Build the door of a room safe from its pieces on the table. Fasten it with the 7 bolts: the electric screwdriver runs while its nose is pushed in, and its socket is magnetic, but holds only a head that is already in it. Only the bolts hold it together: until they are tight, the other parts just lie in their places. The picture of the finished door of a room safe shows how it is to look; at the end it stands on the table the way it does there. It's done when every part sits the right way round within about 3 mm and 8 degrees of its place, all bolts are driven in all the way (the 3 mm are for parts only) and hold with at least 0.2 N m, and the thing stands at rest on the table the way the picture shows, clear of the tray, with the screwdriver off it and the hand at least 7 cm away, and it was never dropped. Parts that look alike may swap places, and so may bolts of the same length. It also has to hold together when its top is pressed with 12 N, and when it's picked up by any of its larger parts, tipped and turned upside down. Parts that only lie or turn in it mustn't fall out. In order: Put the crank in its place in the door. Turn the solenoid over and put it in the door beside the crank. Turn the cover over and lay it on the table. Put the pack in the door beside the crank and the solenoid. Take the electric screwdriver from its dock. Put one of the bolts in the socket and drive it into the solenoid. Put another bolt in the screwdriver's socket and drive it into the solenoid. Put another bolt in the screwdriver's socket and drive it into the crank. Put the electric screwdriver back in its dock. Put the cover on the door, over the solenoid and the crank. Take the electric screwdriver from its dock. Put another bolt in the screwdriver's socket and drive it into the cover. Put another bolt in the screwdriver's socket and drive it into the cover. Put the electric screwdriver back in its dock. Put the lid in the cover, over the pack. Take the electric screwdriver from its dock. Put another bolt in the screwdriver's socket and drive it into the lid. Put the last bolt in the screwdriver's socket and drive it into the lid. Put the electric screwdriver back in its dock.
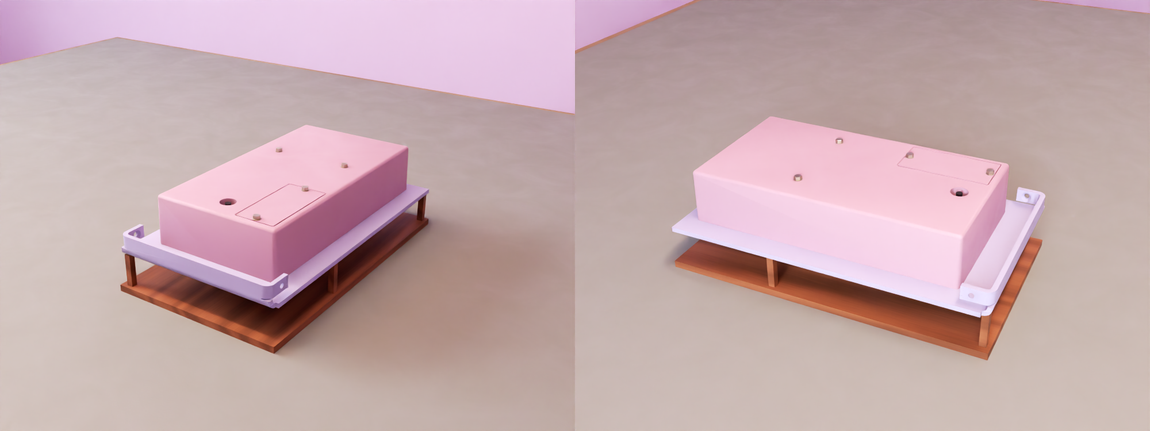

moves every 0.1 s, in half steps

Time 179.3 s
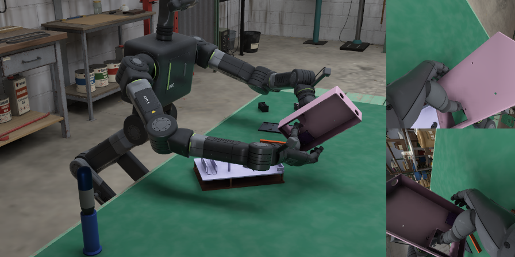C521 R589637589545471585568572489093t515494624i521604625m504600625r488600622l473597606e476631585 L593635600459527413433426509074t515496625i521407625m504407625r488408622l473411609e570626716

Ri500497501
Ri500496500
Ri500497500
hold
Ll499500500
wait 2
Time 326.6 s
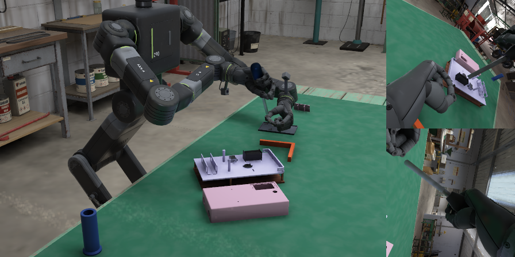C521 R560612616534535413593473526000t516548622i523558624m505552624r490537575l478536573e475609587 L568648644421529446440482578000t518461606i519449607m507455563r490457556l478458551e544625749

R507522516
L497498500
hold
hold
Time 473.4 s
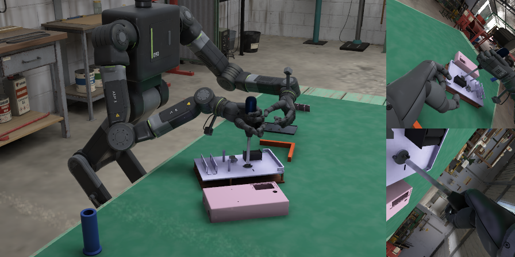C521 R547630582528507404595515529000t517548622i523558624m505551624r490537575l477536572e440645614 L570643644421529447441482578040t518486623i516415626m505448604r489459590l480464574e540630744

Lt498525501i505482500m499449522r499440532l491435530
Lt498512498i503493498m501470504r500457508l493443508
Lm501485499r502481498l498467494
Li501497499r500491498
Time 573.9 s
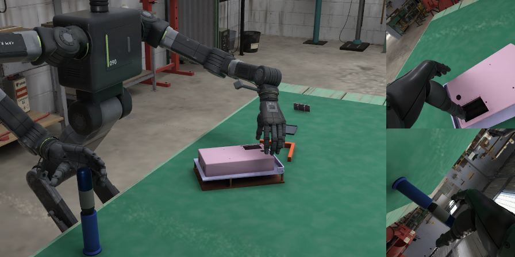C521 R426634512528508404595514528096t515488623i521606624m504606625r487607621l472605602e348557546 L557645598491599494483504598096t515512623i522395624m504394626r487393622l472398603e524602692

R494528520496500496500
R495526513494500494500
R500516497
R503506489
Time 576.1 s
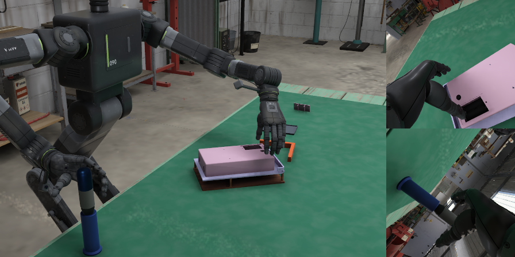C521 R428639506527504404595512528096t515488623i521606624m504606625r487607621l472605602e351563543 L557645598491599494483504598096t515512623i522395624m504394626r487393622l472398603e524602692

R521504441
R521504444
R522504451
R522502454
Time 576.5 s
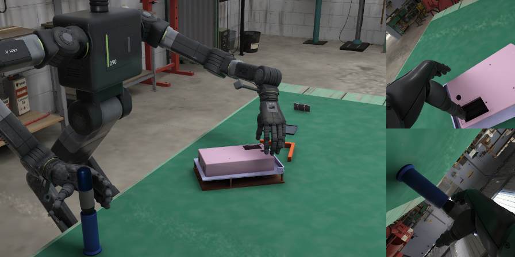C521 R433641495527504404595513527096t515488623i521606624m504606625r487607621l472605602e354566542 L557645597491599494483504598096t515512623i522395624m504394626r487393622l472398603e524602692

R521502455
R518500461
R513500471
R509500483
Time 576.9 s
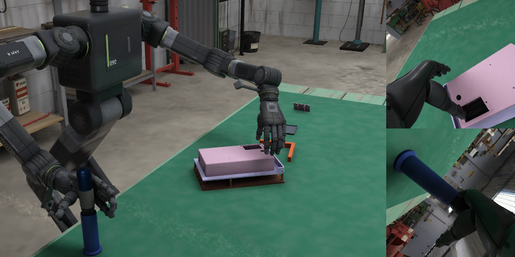C521 R436641486527504404595513527096t515488623i521606624m504606625r487607621l472605602e356569540 L557646597491599494483504598096t515512623i522395624m504394626r487393622l472398603e524602692

hold
hold
hold
hold
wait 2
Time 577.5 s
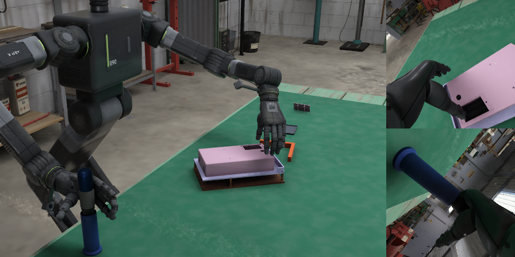C521 R437642486527504404595513528096t515488623i521606624m504606625r487607621l472605602e356569540 L557645598491599494483504598096t515512623i522395624m504394626r487393622l472398603e524602692

Ri501500500r500493501l500499501
Ri502500500m501500500r500464498l501485506
Ri502500500m502500500r502438473l505452502
Ri502501500r502445452l507436476
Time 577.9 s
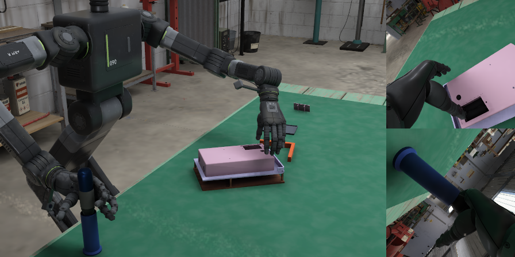C521 R437642486527504404595513528096t515488623i522604625m505606625r487570618l473586608e356569540 L557645598491599494483504598096t515512623i522395624m504394626r487393622l472398603e524602692

Rr503471449l506452453
Rr501494470l503480459
Rr500500486l500501477
Rr500502488l500505484
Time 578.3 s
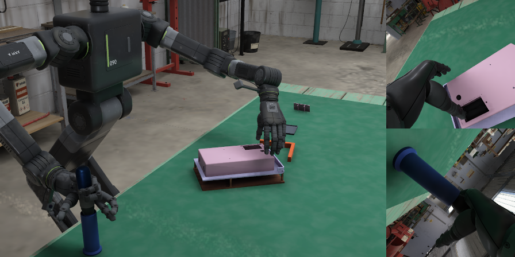C521 R437642486527504404595513528096t515488623i524606624m506606625r490538576l478537574e356569540 L557646597491599494483504598096t515512623i522395624m504394626r487393622l472398603e524602692

Rr500504488l500506483
R500494503t500509501i500493501m500495500r500503489l501503484
R501490501t500515501i500488501m500490500l501503485
R501480501t500515501i500486501m500488500r500502490l501502486
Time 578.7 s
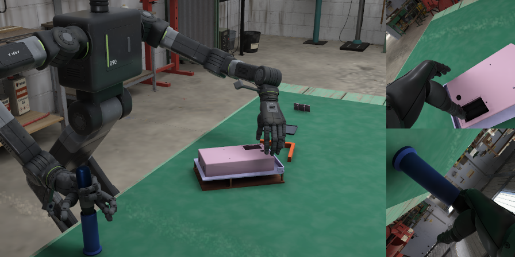C521 R437641485527504404595513527084t515499624i524596626m506599625r490538576l478536573e356569540 L557646597491599494483504598096t515512623i522395624m504394626r487393622l472398603e524602692

R500460503t500513500i500489500m500488500l501503486
R501442504t500513500i500489500m500488500
R501426507t500515500i500489500m500488500
R501416507t500514500i500489500m500488500
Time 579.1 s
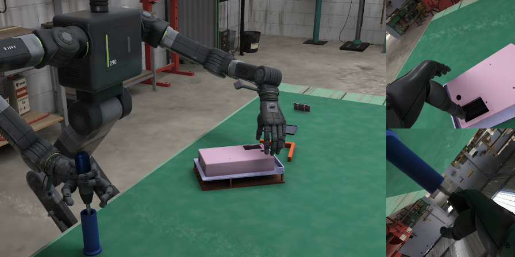C521 R437630486527503404595513527053t515515624i524582626m506584625r490537576l478536573e353564542 L557646597491599494483504598096t515512623i522395624m504394626r487393622l472398603e524602692

R500410506t500511500i500489500m500488500e460460533
R500410503503498500500t500509500i500488500m500488500
R499412501t500508500i500487500m500488500
R499422501501500499500t500505500i500495500m500491500
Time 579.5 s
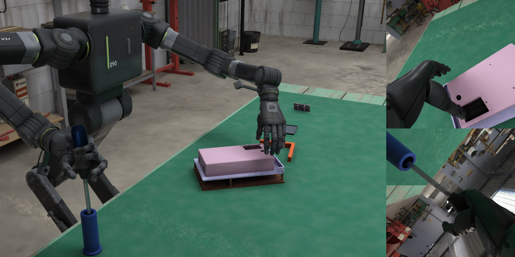C521 R437614486528504404595513528027t515526624i524567626m506569625r490537576l478536573e345557549 L557645597491599494483504598096t515512623i522395624m504394626r487393622l472398603e525603692

R501444501501500499500t500505499i500496499m500497499
R501464501t501515496i499492498m500493498
R500482500t502524492i498486496m500489496
Rt502524491i498487496m500488496 L499498501
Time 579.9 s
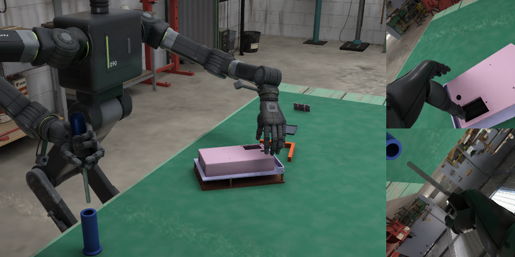C521 R437608486528504404595512528006t516540621i523560624m506562623r490537576l478536573e343554551 L557645597491599494483504598096t515512623i522395624m504394626r487393622l472398603e525603692

Rt502516493i499490497m500491496
Rt498483506i502507503m500506504r500504491l500504488
Ri502509503m500508504r500504490l501503486
Rt499487506i501507503m500504504l501503485
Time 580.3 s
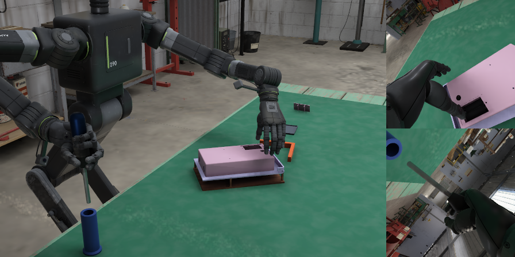C521 R437608486528504404595512528014t515534624i524563625m506562625r490538576l478536574e343554551 L557645597491599494483504598096t515512623i522395624m504394626r487393622l472398603e525603692

Rt500501502i500502501m500497501r500503490l501503486
Rl501503486
Rt500507500i500499499m500494500
Rt500506500m500495500
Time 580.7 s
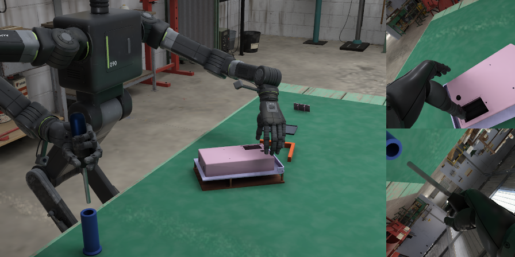C521 R437608486528504404595512528006t515539625i524563626m506557626r490537576l478536573e343554551 L557645597491599494483504598096t515512623i522395624m504394626r487393622l472398603e525603692

Rt500506500m500495500
Rt500503500i500499500
Rt500505498i500497500m500498499
Rt501508496i499495499m500497498
Rt501511495i499494498m500496497
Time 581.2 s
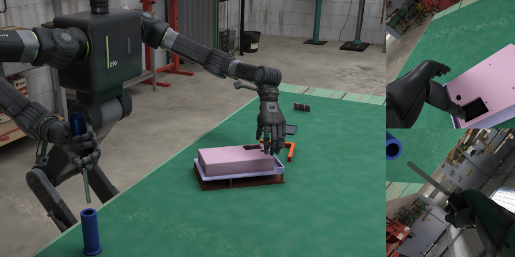C521 R437608486528504404595512528000t516544624i524561625m506553625r490537576l478536573e343554551 L557645597491599494483504598096t515512623i522395624m504394626r487393622l472398603e525603692

hold
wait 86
Li499499500m500501500
Li498499500m500518499r500508501l500499500
Li496500500m500545486r501539496l502519506
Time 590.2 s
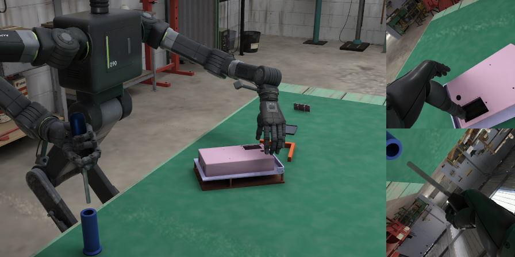C521 R437608486528504404595512528000t516547622i523558624m506553624r490537576l478536573e343554551 L557645597491599494483504598096t515512623i521395624m504398626r487394622l472397603e525603692

Li495500499m501557461r502563470l505550497
Lm502541453r502555450l507562471
Lm502518463r501528454l504542454
Lm501504484r501506475
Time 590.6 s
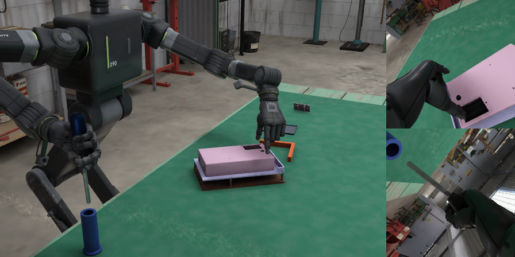C521 R437608486528504404595512528000t516547622i523558624m506553624r490537576l478536573e343554551 L557645597491599494483504598070t515512623i516399625m506456577r489460574l478462571e525603692

Lm500501495l500500481
Lr501500498
Lm500500499r500499496l501500496
Lr500499496
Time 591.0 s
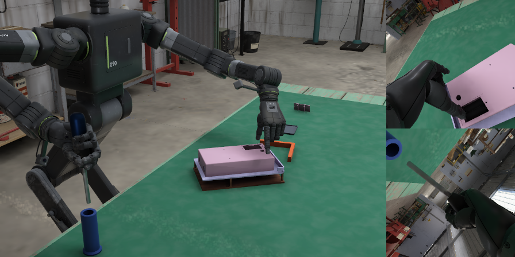C521 R437608486528504404595512528000t516547622i523558624m506553624r490537576l478536573e343554551 L557645597491599494483504598070t516512623i516399625m506456574r490460568l479461560e525603692

hold
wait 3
R500494503 L501498504t499498501i499501500
R500488503 L504496513t499492501i499507500
R500478503 L506494527500498500500t500488501i500510500
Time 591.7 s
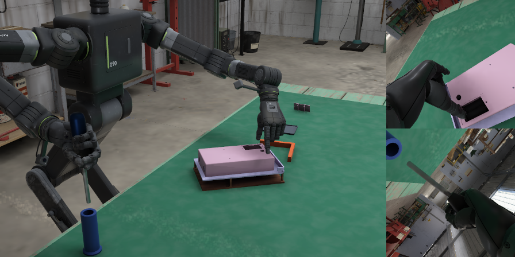C521 R437608486528504404595512528000t516547622i523558624m506553624r490537576l478536573e343553551 L557645598491599494483504598066t515511623i515402626m506456574r490460566l479461559e525603693

R504466502 L513492548501496499500t500486501
R508458500 L520490567501494499500i500509491
R523468492 L526486591501494499500i500511484e507492577
R540484481 L530484607501492499500t500499497i501511483
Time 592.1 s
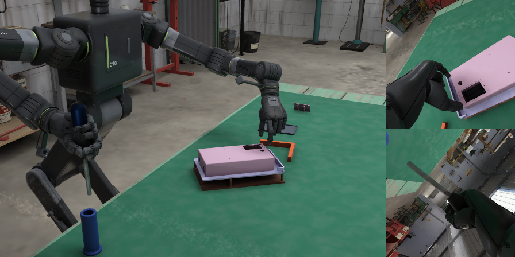C521 R439602485528504404595512528000t516547622i523558624m506553624r490537576l478536573e343552552 L561644610492600495479504598044t515496625i515417618m506456574r490460566l479461559e526603703

R552502473503500500500 L533488612501490499500t500496493i501509489
R553510471 L533496610503490500500t501490486i502510496
R542506477 L536496607503488500500t500489484i501510500
R527500488 L537494605504488499500t501490487i502512500
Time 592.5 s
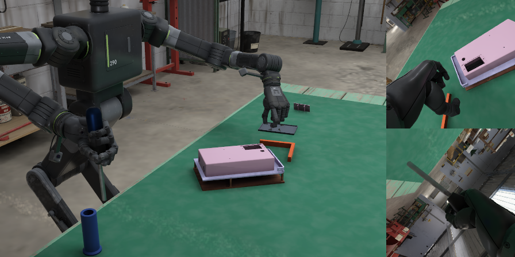C521 R449603479528505404595512528000t516547622i523558624m506553624r490537576l478536573e349558545 L567642631494600495472503596028t516486613i517430608m506456574r490460566l479461559e525602721

R511496497 L537496608503488497500t501491494i501511500
L536496613503488497500t501490498i500505500
L533496612503488497500t501489500i500504500
L533496610503488497500t501491500e483476569
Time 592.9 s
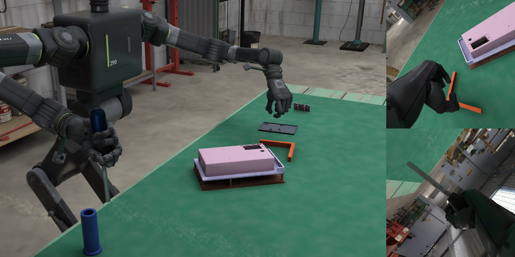C521 R450603478528505404595512528000t516547622i523558624m506553624r490537576l478536573e350559544 L574642650495600497465501594014t517477607i518439608m506456574r490460566l479461559e522599736

L536500607503488497500t500491500
L539504604503486500500t500499498i501505498m500500499r500500499
L537510605503486500500t501491495i503512493m500500497r500500497l500499498
L535510603503488497500t502484490i504519488m500500497l501500497
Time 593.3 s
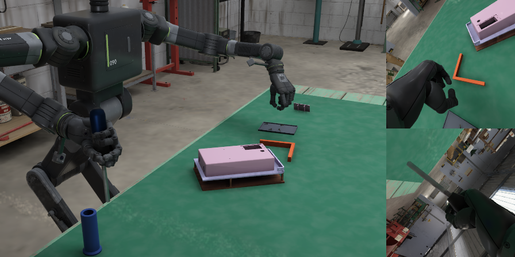C521 R450603478528505404595512528000t516547622i523558624m506553624r490537576l478536573e350559544 L581642673497600499456500590002t517468605i520445606m506456573r490460566l479461559e518596748

L535514603503488497500t503482491m500500497r500500497l501500497
L536518604503488497500t500505504i498490506m500500503r500500502l500500502
L536528601503488497500t499504503m500500502r500500502l500500502
L536536598503490497500t499505503i498491504m500500502
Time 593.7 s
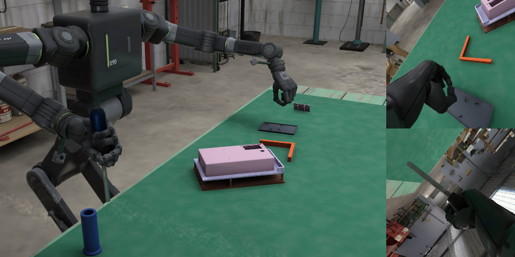C521 R450603478528505404595512528000t516547622i523558624m506553624r490537576l478536573e350559544 L588646693499600500449499586000t518464605i519444607m506457573r490460565l479461558e514594755

L532550588503490497500m500500501r500500501l500500501
L527562577501492499500t500501501
L519566554501494499500
L511562534e500516492
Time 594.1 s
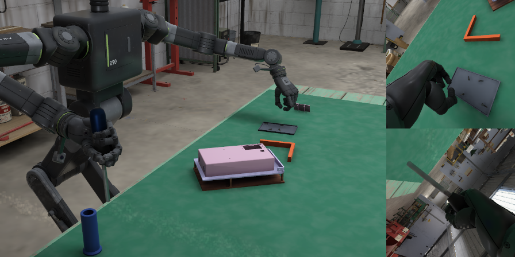C521 R450603479528505404595512528000t516547622i523558624m506553624r490537576l478536573e350559544 L593656708500600501445499583002t517466606i518441608m506457574r490460566l478461559e512596756

L503550514
L501536507
L500520503
hold
